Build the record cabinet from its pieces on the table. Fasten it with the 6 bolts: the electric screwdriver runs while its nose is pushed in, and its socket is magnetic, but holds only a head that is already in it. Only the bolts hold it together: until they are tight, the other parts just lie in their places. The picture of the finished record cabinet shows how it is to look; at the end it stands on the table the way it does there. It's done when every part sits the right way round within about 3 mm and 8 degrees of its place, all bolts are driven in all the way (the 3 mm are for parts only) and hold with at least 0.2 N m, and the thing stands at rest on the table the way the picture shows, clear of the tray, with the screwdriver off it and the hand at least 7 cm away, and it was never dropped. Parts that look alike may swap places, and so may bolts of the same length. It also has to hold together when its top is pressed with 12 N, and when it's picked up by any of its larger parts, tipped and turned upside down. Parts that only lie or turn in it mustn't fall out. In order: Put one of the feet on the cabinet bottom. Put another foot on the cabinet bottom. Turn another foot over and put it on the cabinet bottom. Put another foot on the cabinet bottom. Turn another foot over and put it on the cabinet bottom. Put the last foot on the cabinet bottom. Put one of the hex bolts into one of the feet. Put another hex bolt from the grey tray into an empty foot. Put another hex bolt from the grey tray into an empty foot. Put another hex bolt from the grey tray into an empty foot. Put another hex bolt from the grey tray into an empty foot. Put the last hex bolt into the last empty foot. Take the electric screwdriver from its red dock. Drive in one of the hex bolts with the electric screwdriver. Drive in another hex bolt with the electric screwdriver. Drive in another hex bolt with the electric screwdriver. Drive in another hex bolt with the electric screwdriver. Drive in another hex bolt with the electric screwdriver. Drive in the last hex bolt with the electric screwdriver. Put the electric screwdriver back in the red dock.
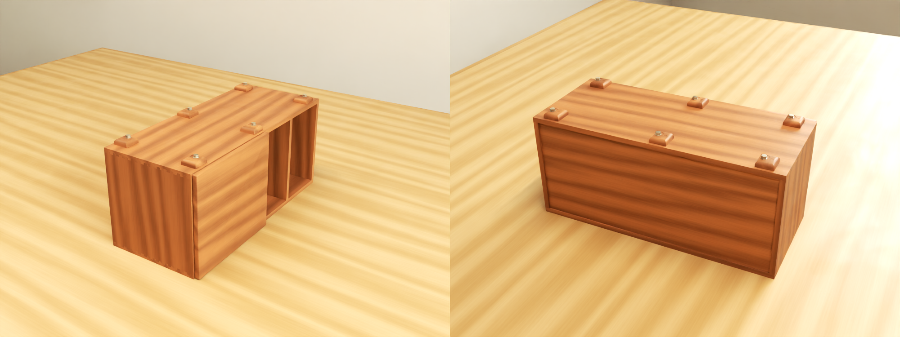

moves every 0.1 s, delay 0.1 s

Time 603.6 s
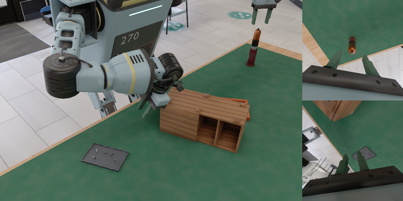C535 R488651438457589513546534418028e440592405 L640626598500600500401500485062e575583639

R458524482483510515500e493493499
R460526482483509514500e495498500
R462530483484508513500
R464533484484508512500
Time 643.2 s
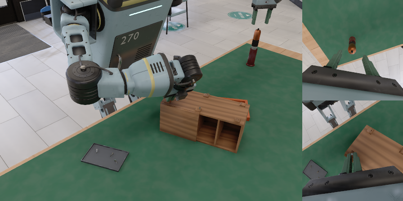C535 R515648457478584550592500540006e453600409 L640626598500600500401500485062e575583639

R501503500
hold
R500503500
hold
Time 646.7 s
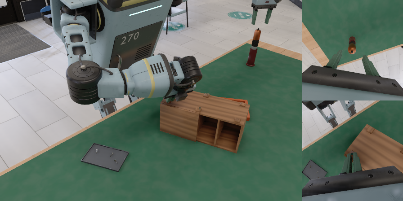C535 R515649457478584550592500540006e453600409 L640626598500600500401500485062e575583639

hold
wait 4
R500503500
R500501500
R500498500
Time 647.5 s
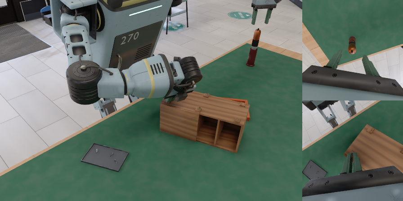C535 R515649457478584550592500540006e453600409 L640626598500600500401500485062e575583639

hold
hold
R500501500
R501503500
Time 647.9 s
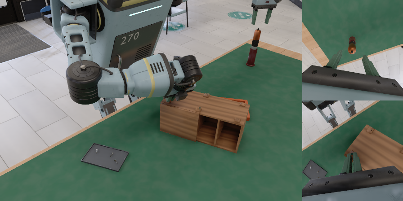C535 R515648457479584550592500540006e453600409 L640626598500600500401500485062e575583639

R501504500
R500503500
hold
hold
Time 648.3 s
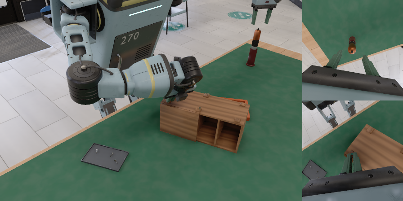C535 R516649457478584550592500540006e453600409 L640626598500600500401500485062e575583639

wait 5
R500501500
R500498500
R500497500
R500498501
R500501501
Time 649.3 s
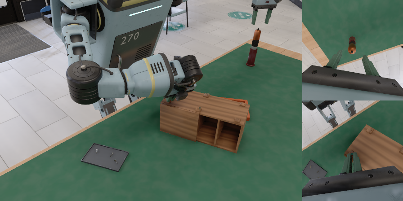C535 R516648457479584550592500540006e453600409 L640626598500600500401500485062e575583639

R500503500
R500504500
R500504500
hold
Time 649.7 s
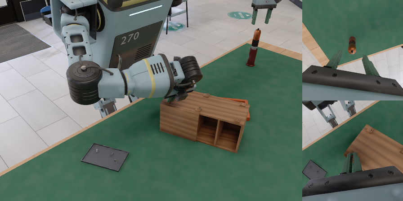C535 R516649457478584550592500540006e453600409 L640626598500600500401500485062e575583639

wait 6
R500501500
R500498500
R500498501
hold
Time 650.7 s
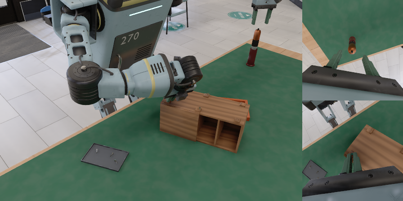C535 R516648458478584550592500540006e453600409 L640626598500600500401500485062e575583639

hold
R500502500
R500504500
R500504500
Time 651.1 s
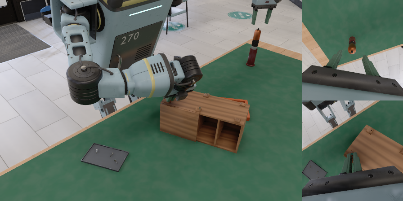C535 R516649458478584550592500540006e453600409 L640626598500600500401500485062e575583639

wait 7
R500501500
R500498500
R500498499
R500498498
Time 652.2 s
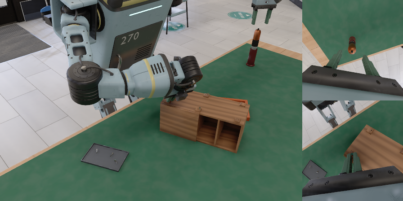C535 R516649458478584550592500540006e453600409 L640626598500600500401500485062e575583639

R500501498
R500502499
R500504500
R500504500
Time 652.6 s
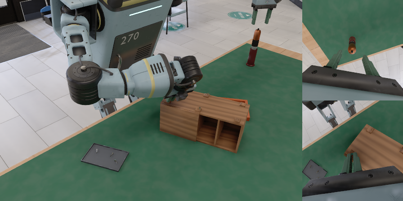C535 R516649457478584550592500540006e453600409 L640626598500600500401500485062e575583639

hold
hold
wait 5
R500501500
R500498500
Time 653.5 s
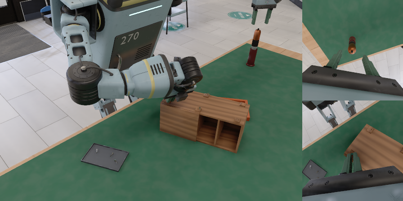C535 R516649457478584550592500540006e453601409 L640626598500600500401500485062e575583639

R500497500
R500498501
R500501502
R500503501
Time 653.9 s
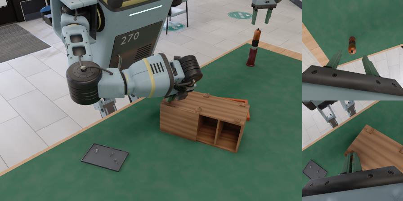C535 R516648457479584550592500540006e453600409 L640626598500600500401500485062e575583639

R500504500
R500503500
R500503500
hold
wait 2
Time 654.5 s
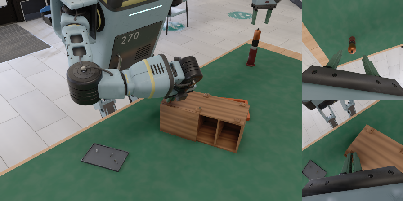C535 R516649457478584550592500540006e453601409 L640626598500600500401500485062e575583639

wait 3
R500501500
R500498500e501495499
hold
R499498501
R499501501
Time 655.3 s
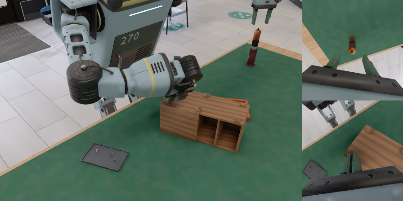C535 R516648457478584550592500540006e453599409 L640626598500600500401500485062e575583639

R499502500
R500503500
R500503500
R500503500
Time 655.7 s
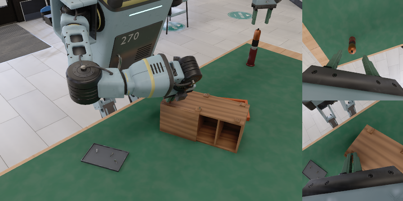C535 R515649458478584550592500540006e453600409 L640626598500600500401500485062e575583639

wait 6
R500501500
R500499500
R501498500
R502498500
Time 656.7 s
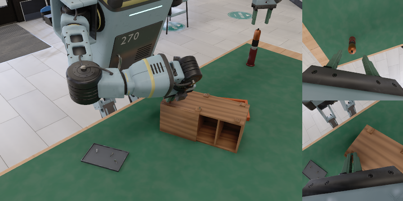C535 R515649458478584550592500540006e453600409 L640626598500600500401500485062e575583639

R502500500
R501502500
R500504500
R500504500
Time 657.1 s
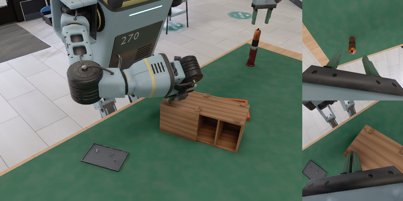C535 R516649458478584550592500540006e454600409 L640626598500600500401500485062e575583639

hold
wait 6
R500502500
R500499500
R499498499
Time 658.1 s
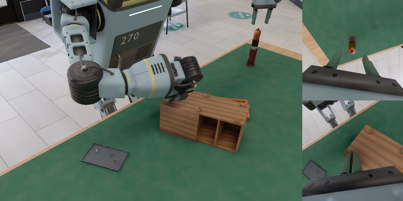C535 R516649458478584550592500540006e454600409 L640626598500600500401500485062e575583639

R499498498
R499500498
R499502499
R499504500
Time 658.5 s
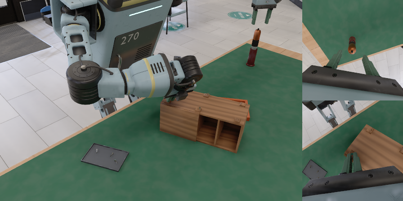C535 R516648457479584550592500540006e453600409 L640626598500600500401500485062e575583639

R500504500
hold
hold
hold
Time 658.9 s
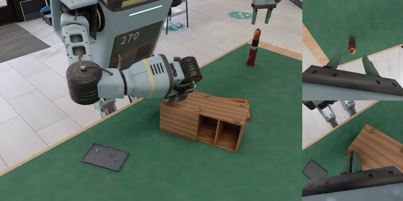C535 R516649457478584550592500540006e453600409 L640626598500600500401500485062e575583639

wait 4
R500502500
R500499500
R500498501
R501498501500499500500
R502500501
R501502501
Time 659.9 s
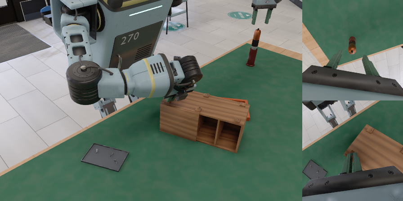C535 R516648457478584550591500540006e453600409 L640626598500600500401500485062e575583639

R500503500
R500504500
hold
hold
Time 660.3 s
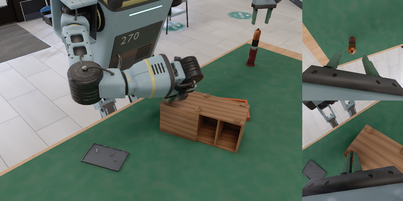C535 R516649457478584550591500541006e454600409 L640626598500600500401500485062e575583639

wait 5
R500502500
R500499500
R499498499
R498498499
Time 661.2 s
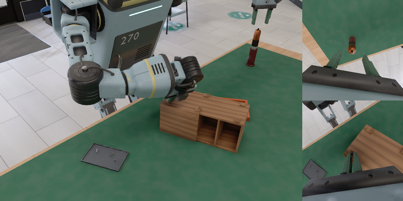C535 R516649457478584550591500541006e454600409 L640626598500600500401500485062e575583639

R497500500
R498502500
R500503500
R500503500
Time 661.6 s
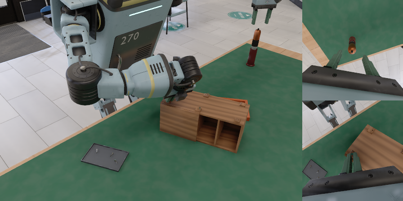C535 R515649457478584550591500541006e453600409 L640626598500600500401500485062e575583639

R500503500
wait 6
R500502500
R500500500
R500498500
hold
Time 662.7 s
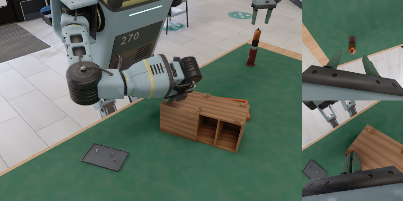C535 R515649457478584550591500541006e453601409 L640626598500600500401500485062e575583639

R500499501
R500502501
R500503500
R500504500
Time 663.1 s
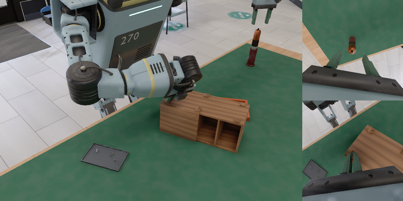C535 R515648457478584550591500541006e453601409 L640626598500600500401500485062e575583639

hold
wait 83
R500502500
R500499500
R500497500e500495499
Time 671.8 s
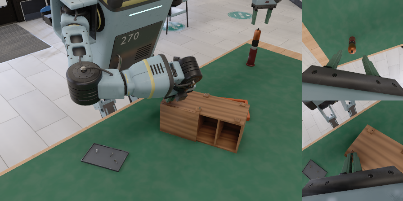C535 R515649457478584550591500541006e453601409 L640626598500600500401500485062e575583639

R501496499
R502497498
R501499499
hold
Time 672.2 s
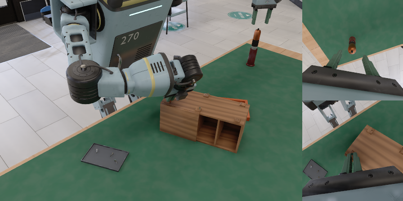C535 R516648457478584550591500541006e453599409 L640626598500600500401500485062e575583639

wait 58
R501500500
R501501501500501500500
hold
R500502500
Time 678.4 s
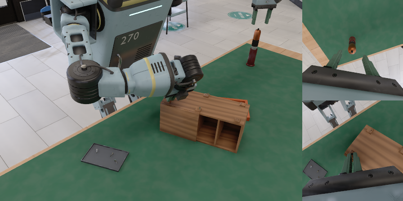C535 R516648457478584550592500540006e454599409 L640626598500600500401500485062e575583639

R500502500
R500503500
R500503500
R500503500
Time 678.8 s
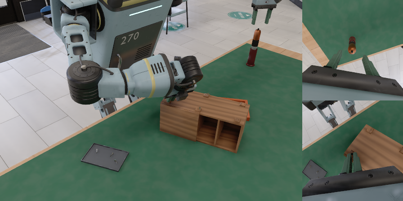C535 R516649457478584550592500540006e454600409 L640626598500600500401500485062e575583639

R500502500
R500502500
hold
hold
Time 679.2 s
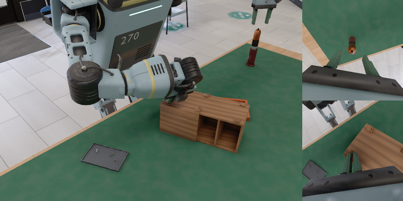C535 R516650457478584550592500540006e453600409 L640626598500600500401500485062e575583639

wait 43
R500501500
R500502500
hold
R500501500500500500514
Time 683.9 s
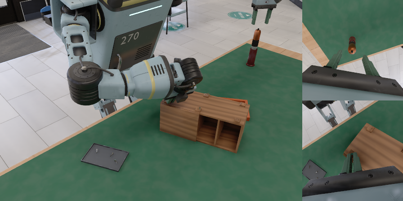C535 R516650457478584550592500540006e453601409 L640626598500600500401500485062e575583639

R500500500500500500504
hold
R501495499
R500490497499500500500
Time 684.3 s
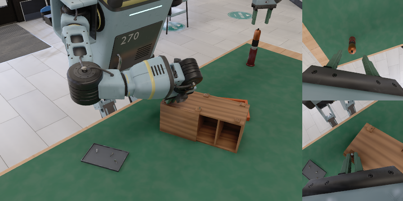C535 R516650457478584550592500540010e453601409 L640626598500600500401500485062e575583639

R497482492495502502500
R491480486490504504518
R478496480483508507500e487481493
R464518476476511509500
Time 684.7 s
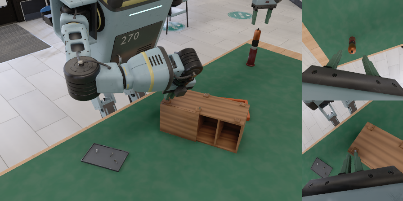C535 R513643453477588542593507535016e453596408 L640626598500600500401500485062e575583639

R458530475471513509500
R459531476469514507500
R460530477467515506500
R461527477467515504500e490499499
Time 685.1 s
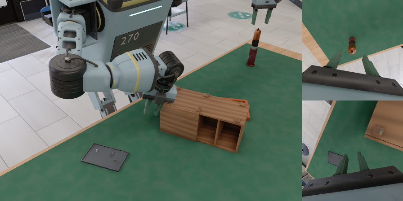C535 R496656442471595507596528507028e444593406 L640626598500600500401500485062e575583639

R460524476467515502500
R458523476467515501500
R458523476467514499500e496504500
R459524475467513497500
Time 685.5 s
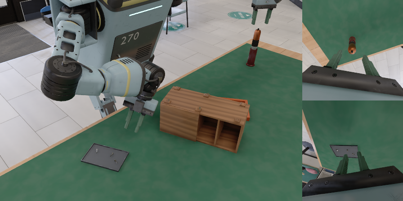C535 R478666432466588468592526472028e438594405 L640626598500600500401500485062e575583639

R463525477470511496500
R469527482474509496500e500523504
R482523489481506497500
R493518495489503498500
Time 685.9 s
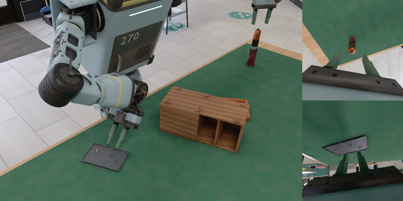C535 R463677423463571440587504452028e437600406 L640626598500600500401500485062e575583639

R498510498495501499500
hold
hold
hold
hold
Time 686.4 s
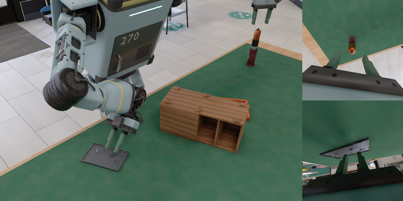C535 R462681422463567436587499450028e439605407 L640626598500600500401500485062e575583639

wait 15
R500501500500500500487
R499504500500499500500
R499507500500498501500
R499507500
R500505500
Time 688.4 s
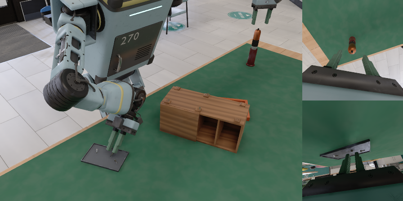C535 R462682422464567435587500451015e439606408 L640626598500600500401500485062e575583639

R500505499
R500505499
hold
hold
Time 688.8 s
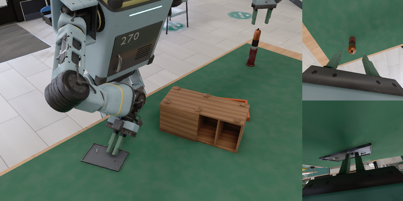C535 R462684422464567435587500452015e440607408 L640626598500600500401500485062e575583639

R500501501501500500485
hold
hold
hold
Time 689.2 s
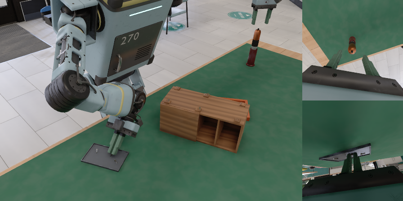C535 R462684422464567435587500452007e440607408 L640626598500600500401500485062e575583639

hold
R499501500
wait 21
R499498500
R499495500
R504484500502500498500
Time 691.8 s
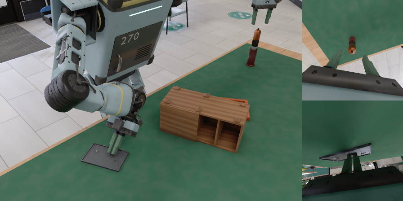C535 R462684422464567435587501452006e439606408 L640626598500600500401500485062e575583639

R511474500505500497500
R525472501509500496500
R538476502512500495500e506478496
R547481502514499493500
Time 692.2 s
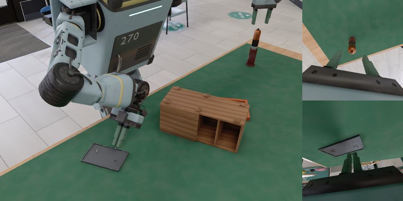C535 R470674422468575442588501452007e437600406 L640626598500600500401500485062e575583639

R550486502515499492500
R551488503516500492500
R551488503516500492500
R551488503516499491500
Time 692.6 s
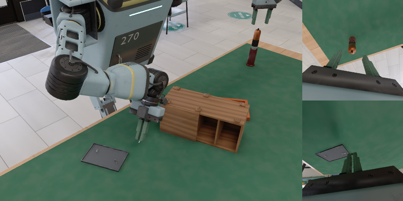C535 R491667424477589461588502452006e442594405 L640626598500600500401500485062e575583639

R552488504517499490500e512493501
R551487504518500490500
R551486503518500490500
R550485503518499491500
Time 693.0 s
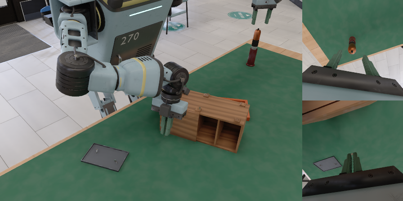C535 R514662425490598485588502453006e448591406 L640626598500600500401500485062e575583639

R550484504518499491500
R549482504517500491500
R549481503516500490500
R550481503516500490500e526502510
